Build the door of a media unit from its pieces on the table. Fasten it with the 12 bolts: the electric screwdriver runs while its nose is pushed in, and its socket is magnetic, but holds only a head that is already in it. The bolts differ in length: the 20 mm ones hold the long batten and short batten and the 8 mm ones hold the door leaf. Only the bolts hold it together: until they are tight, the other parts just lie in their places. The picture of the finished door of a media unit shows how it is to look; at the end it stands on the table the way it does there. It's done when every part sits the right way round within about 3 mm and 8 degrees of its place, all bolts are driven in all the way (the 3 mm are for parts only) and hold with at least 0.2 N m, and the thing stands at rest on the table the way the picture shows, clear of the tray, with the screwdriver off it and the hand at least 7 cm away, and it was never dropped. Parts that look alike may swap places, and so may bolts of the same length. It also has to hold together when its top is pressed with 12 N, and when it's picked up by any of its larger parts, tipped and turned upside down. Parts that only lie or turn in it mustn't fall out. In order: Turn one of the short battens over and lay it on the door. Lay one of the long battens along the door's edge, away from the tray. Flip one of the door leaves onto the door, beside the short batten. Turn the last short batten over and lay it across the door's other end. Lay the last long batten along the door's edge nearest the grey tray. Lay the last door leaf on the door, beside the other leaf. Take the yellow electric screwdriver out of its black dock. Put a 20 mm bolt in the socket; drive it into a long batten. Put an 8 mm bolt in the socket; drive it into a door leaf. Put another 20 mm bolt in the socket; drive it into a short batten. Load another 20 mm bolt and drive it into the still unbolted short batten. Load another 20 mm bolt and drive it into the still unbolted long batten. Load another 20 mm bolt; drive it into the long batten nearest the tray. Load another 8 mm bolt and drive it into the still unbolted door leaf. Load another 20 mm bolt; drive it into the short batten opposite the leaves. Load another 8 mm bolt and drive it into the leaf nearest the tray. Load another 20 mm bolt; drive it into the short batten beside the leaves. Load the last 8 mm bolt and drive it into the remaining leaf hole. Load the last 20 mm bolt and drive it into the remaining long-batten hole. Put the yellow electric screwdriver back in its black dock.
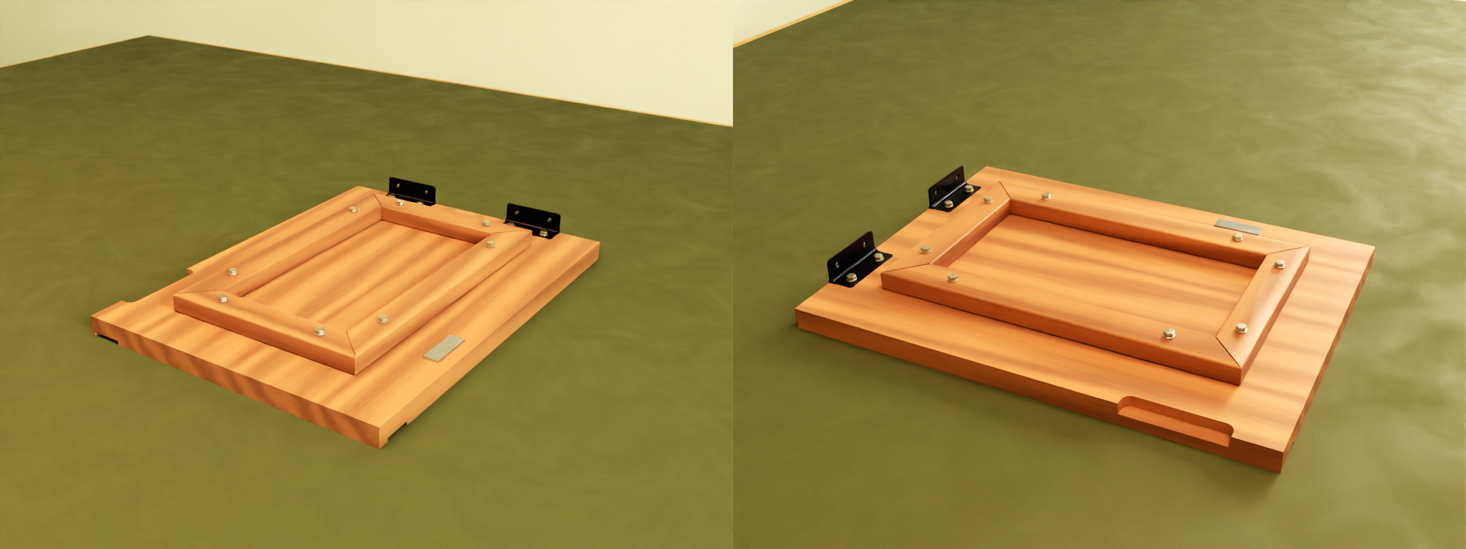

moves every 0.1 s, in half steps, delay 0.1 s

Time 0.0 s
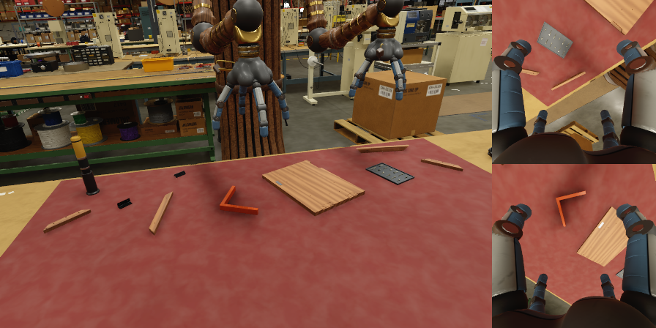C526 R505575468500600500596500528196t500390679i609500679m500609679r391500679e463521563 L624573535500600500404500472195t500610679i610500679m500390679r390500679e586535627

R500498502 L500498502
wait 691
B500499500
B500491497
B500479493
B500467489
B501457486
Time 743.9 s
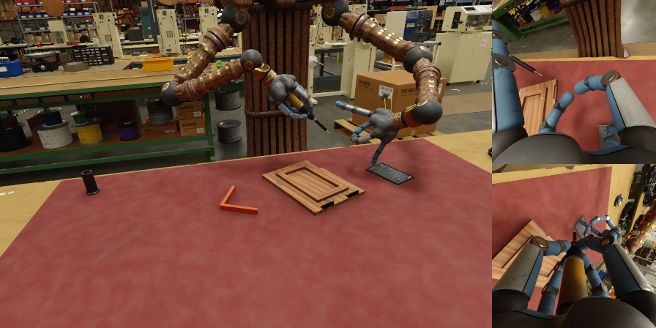C526 R556592535571571496546450426025t500478678i524497678m503522678r480503678e420577583 L607617532443552564562476575008t500514663i643500660m500486663r359500662e682555583

R526510428498494532500 L538520463446536504500r495500496
R535510419498494532500e565424371 L534518464446536503500r497500497e512476497
R538508415496492533500 L532516466446540503500r497500497
R540504413496492535500 L536518465446544501500
R544506412496492537500t501526484e604414393 L536520463447548496500e512478501
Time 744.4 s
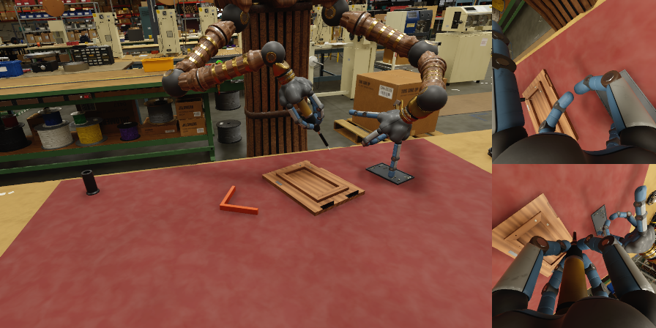C526 R562596514548588499563465431025t500478678i524497678m503522677r480503678e433558552 L618624521458577549584513552008t500514663i643500660m500486663r355500658e686550583

R546508410496492537500t501526484 L536520461449552494500
R543510408496490537500t501526484 L534520462451554492500
R542510410498490536500t501526484e633428434 L532522462454556489500e510480501
R539512421498492532500t501526484 L532524464458556485500
R533516436497494529500t501526484 L532526464460554483500
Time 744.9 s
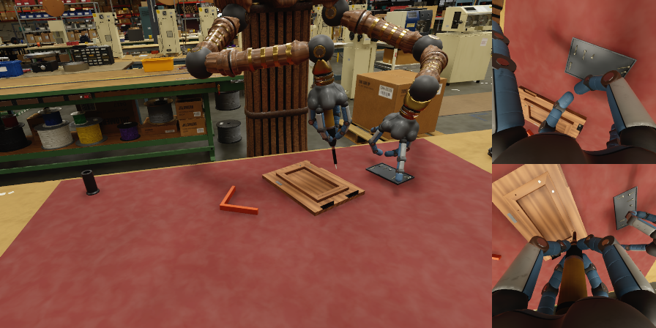C526 R574600487513599502578491439025t500478678i524497678m503522677r480503678e472534526 L630631508483596521598519490008t500514663i643500660m500486663r354500657e690543584

R521522453496494521500t501526484 L525528471468548484500
R510526469498496514500t501526484 L518528480476538485500e500494496
R502524484t501526484r537497474 L508522487483524490500
R498518496t501526484 L503516494491512495500
R496508502t501526484e506500499 L500510500496504497500
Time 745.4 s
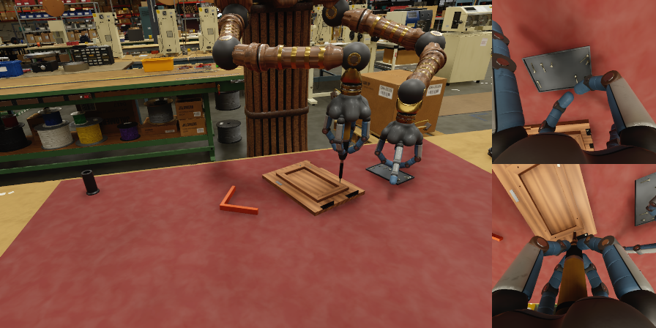C526 R579606477498600503581503442025t500478678i524497678m503522677r480503678e487532524 L636639501499600502589502454008t500514663i643500660m500486663r354500657e692542585

R496500502498500500500t501526484m498464476 L498502500
Rt501526484
Rt501526484
Rt501526483 L498498502
Rt501526483
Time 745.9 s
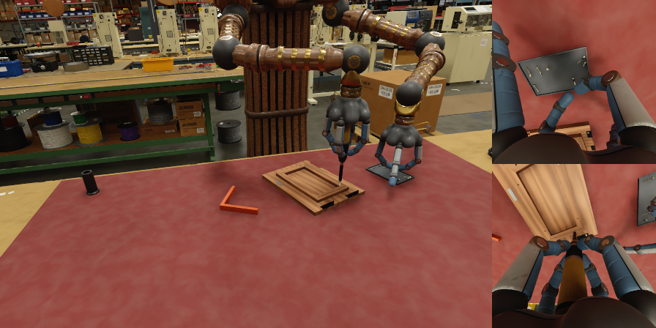C526 R579608477498600502581503442024t500478678i524497678m503521678r480503678e487532524 L636640500500600500588500453008t500514663i643500660m500486663r354500657e692542585

Rt501526483
Rt501526483
Rt501526483
Rt501526483
Rt501526483
Rt501526483
Rt501526483
Rt501526483
Rt501526483
Rt501526483
Rt501526483
Rt501526483
Rt501526483
Rt501526483
Rt501526483
Rt501526483
Rt501526483
Rt501526483
Rt501526483
Rt501526483
Rt501526483
Rt501526483m498464475
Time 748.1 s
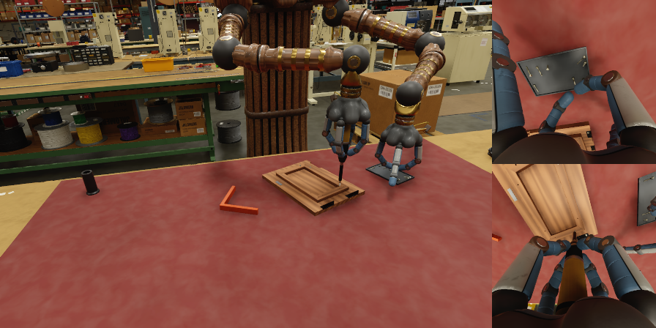C526 R579608477498600502581502442024t500478678i524497678m503521678r480503678e486532524 L636640500500600500588500453008t500514663i643500660m500486663r354500657e692542585

Rt501526483
Rt501526483
Rt501526483
Rt501526483
Rt501526483
Rt501526483
Rt501526483
Rt501526483
Rt501526483
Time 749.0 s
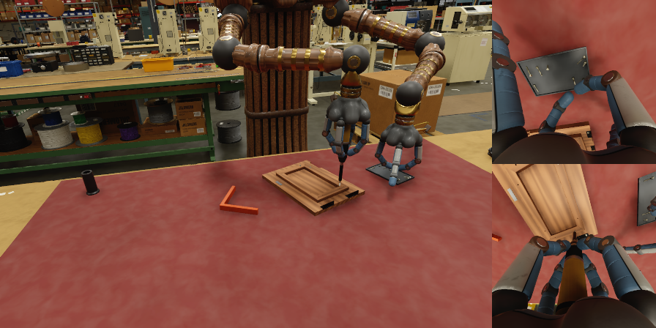C526 R579608477498600502581502442024t500478678i524497678m503521678r480503678e486532524 L636640500500600500588500453008t500514663i643500660m500486663r354500657e692542585

Rt501526483
Rt501526483
Rt501526483
Rt501526483
Rt501526483
Rt501526483
Rt501526483
Rt501526483
Rt501526483
Rt501526483
Rt501526483
Rt501526483
Rt501526483m497464475
Rt501526483
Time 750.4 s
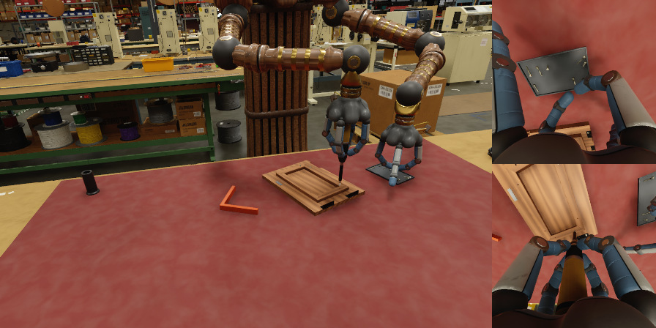C526 R579608477498600502581502442024t500478678i524497678m503521678r480503678e486532524 L636640500500600500588500453008t500514663i643500660m500486663r354500657e692542585

Rt501526483
Rt501526483
Rt501526483
Rt501526483
Rt501526483
R498498502t501526483
R498502500t501526483
R498504500t501526483
R498504500t501526483
R498502500t501526483
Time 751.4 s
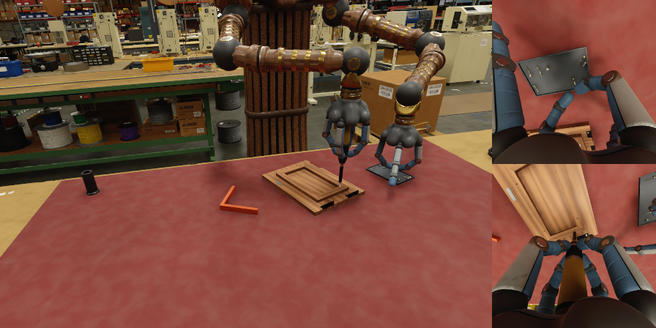C526 R579609477498600502581503442024t500478678i524497678m503521678r480502678e487532524 L636640500500600500588500453008t500514663i643500660m500486663r354500657e692542585

Rt501526483
Rt501526483
R496496502t501526483
Rt501526483
Rt501526483
Rt501526483
Rt501526484
R498498502t501526484
R498500502t501526483
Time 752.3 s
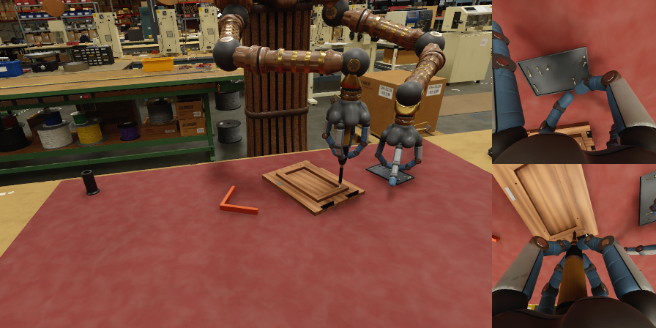C526 R579610477498600502581502442024t500478678i524497678m503521678r480503678e487533524 L636640500500600500588500453008t500514663i643500660m500486663r354500657e692542585

R498502502t501526483
R498502502t501526484
R498502504t501526484
Rt501526484
Rt501526484
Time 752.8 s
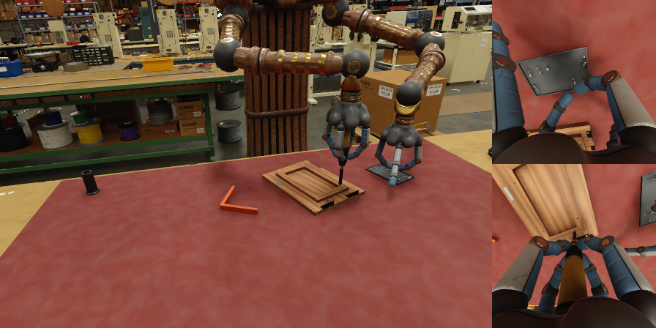C526 R579611477498600502581502442024t500478678i524497678m503521678r480503678e487534524 L636640500500600500588500453008t500514663i643500660m500486663r354500657e692542585

Rt501526484m498464475
Rt501526484
Rt501526484
Rt501526484
R498498502t501526484
R498500502t501526484
R498504502t501526484
R496506502t501526484
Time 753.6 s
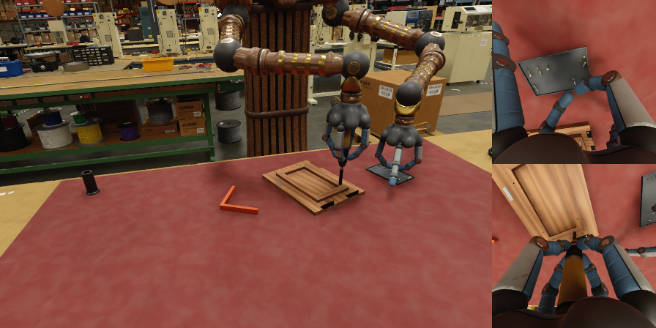C526 R579612477498600502581502442024t500478678i524497678m503521678r480503678e487534524 L636640500500600500588500453008t500514663i643500660m500486663r354500657e692542585

R496506502t501526484
R498506502t501526484
R498504502t501526484
R498504502t501526484
R498508502t501526484
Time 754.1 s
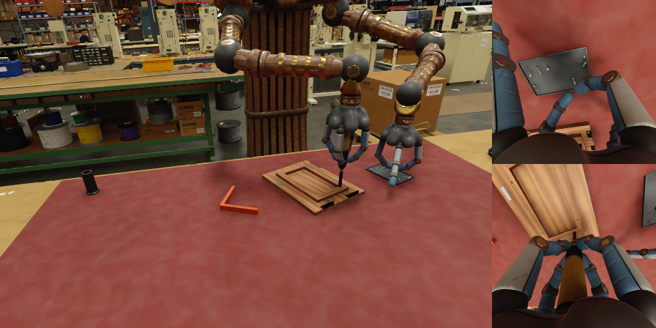C526 R579614477498600501581502442024t500478678i524497678m503521678r480503678e488535525 L636640500500600500588500453008t500514663i643500660m500486663r354500657e692542585

R498510502t501526484
R498510502t501526484r537496474
Rt501526484
R498508502t501526484
Rt501526484
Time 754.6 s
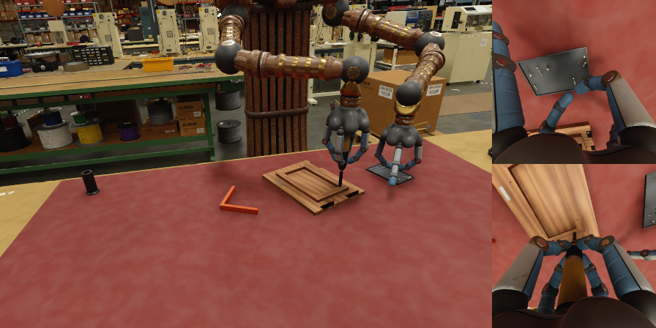C526 R579615477498600501581503442024t500478678i523497678m503521678r480502678e488536525 L636640500500600500588500453008t500514663i643500660m500486663r354500657e691542585

R498510502t501526484
R498512502t501526484
Rt501526484r537497474
R498514502t501526484
Rt501526484
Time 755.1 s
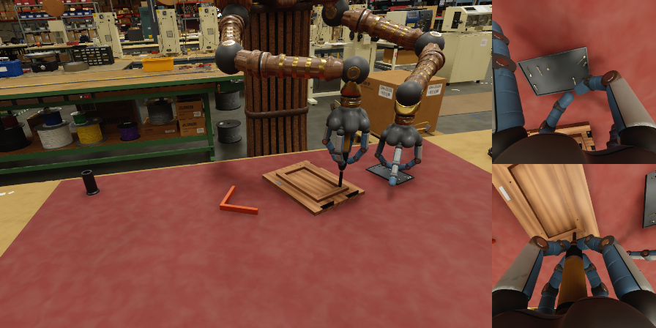C526 R579615477498600501581503442024t500478678i523497678m503521677r480502678e488536525 L636640500500600500588500453008t500514663i643500660m500486663r354500657e691542585

R498516502t501526484
Rt501526484
R496518502t500527483i463503475m497464475r537498473
hold
R498520502
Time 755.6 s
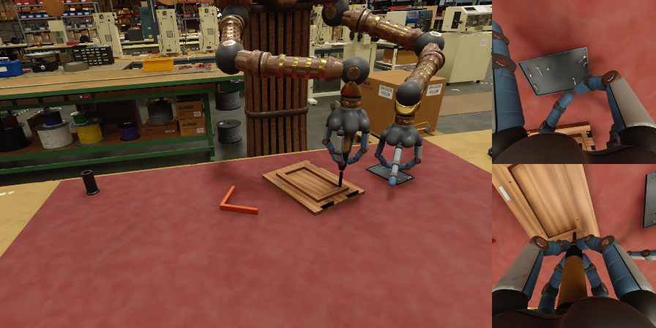C526 R579615477498600502581503442024t500478678i523497678m503521677r480503678e488536525 L636640500500600500588500453008t500514663i643500660m500486663r354500657e691542585

R498520502
R496522502
hold
hold
R498522502
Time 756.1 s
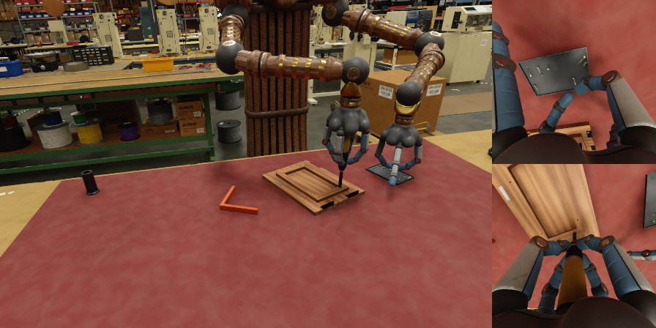C526 R579615477498600502581503442024t500478678i524497678m503521677r480503678e489536525 L636640500500600500588500453008t500514663i643500660m500486663r354500657e691542585

hold
hold
hold
hold
hold
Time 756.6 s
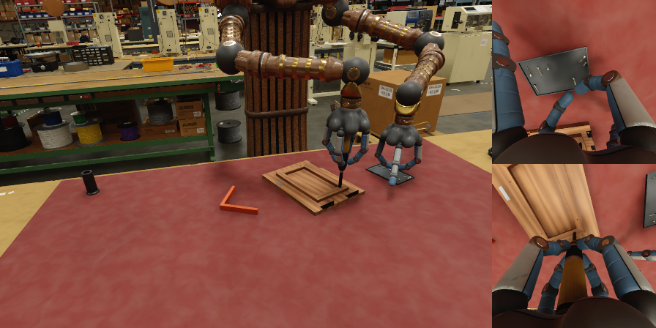C526 R579615476498600502581503442024t500478678i524497678m503521677r480503678e489536525 L636640500500600500588500453008t500514663i643500660m500486663r354500657e691542585

hold
hold
hold
hold
hold
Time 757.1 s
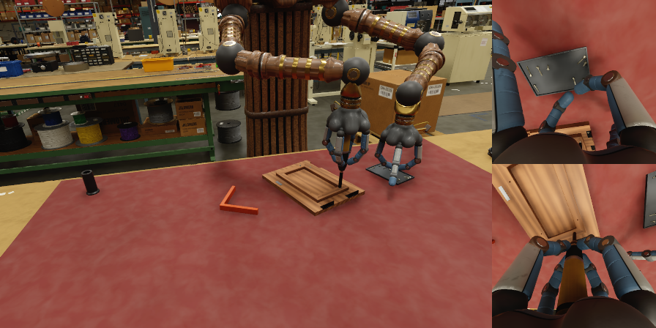C526 R579615476498600502581503442024t500478678i524497678m503521677r480503678e489536525 L636640500500600500588500453008t500514663i643500660m500486663r354500657e691542585

hold
hold
hold
hold
hold
